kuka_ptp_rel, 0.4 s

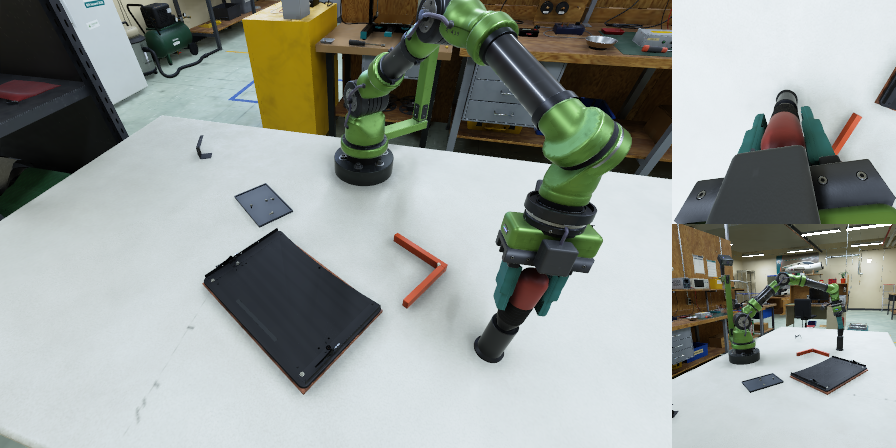R joints 0 43 -14 64 -17 73 10, 572 -104 152, 19 -15 -97, -65 -76 -1, 41. Camera 678 -441 542, -65 33 -69, 47 88 -2

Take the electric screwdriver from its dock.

PTP_REL {A1 0.10, A2 -1.42, A3 -0.71, A4 -5.85, A5 -2.96, A6 9.02, A7 -3.72}
GRIP(30.7)
